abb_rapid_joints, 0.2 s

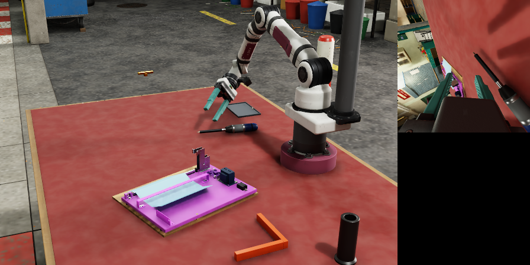R joints 86 61 85 15 102 -71, 195 -325 841, 69 55 -47, -58 3 -82, 45. Camera 795 1218 1456, -31 -87 -38, -94 34 -2
MoveAbsJ [86.4,61.0,84.8,14.9,101.7,-71.1], vmax, fine, tool0;
g_MoveTo 44.8;

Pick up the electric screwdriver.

MoveAbsJ [90.5,60.0,90.8,19.8,100.1,-62.6], vmax, fine, tool0;
g_MoveTo 46.8;
